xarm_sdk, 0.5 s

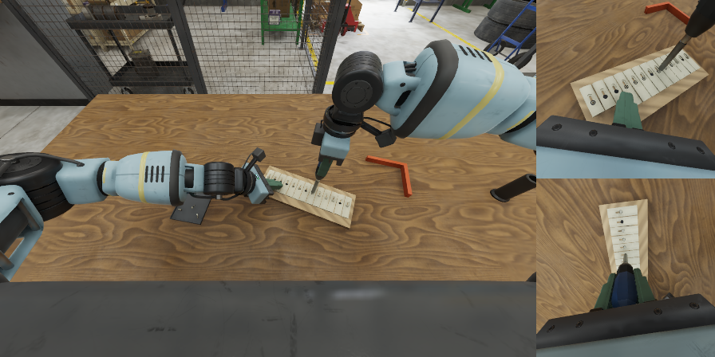R 484 -140 911, 0 0 -100, -96 29 0, 28. L 504 -31 791, 33 -69 -64, -90 -44 0, 0. Base. Head 0 55. Camera 198 0 1264, 57 0 -82, 0 -100 0
right.set_servo_cartesian([483.7, -140.0, 911.5, -179.9, 0.2, -107.0])
right.set_gripper_position(220)
left.set_servo_cartesian([503.8, -31.0, 791.5, 179.7, -50.4, -63.9])
left.set_gripper_position(0)
base.move(0.0, 0.0, 0.0)
head.move(-0.1, 54.9)

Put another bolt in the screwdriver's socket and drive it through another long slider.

right.set_servo_cartesian([483.7, -139.9, 909.3, -179.9, 0.2, -107.0])
right.set_gripper_position(0)
left.set_servo_cartesian([503.5, -30.5, 788.7, 179.6, -50.0, -63.8])
left.set_gripper_position(8)
base.move(0.0, 0.1, 0.0)
